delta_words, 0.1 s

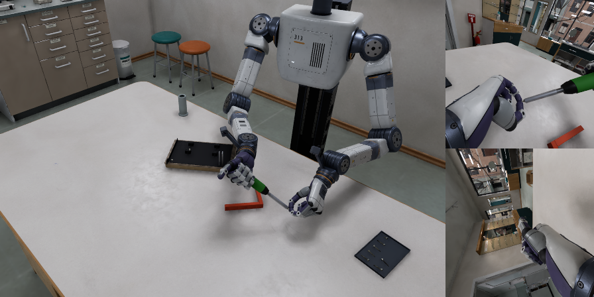R 66 615 736, 29 -56 -77, -59 53 -61, 0, tips 54 100 78, 23 34 62, 5 31 67, -11 34 72, -28 43 76. L 208 790 750, -79 60 -6, -6 3 100, 0, tips 18 -41 106, 19 -53 108, 6 -45 63, -10 -43 56, -22 -42 51. Base. Camera 856, 0 59 81, 100 0 0

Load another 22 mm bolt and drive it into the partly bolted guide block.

R right 0 tipaway 0t500500500i500501499m500502496r500501497l500500499 L left 1 away 2 tipnear 1 cw 1t501496498i500504498m500501501r500500500l501501501 B500500500
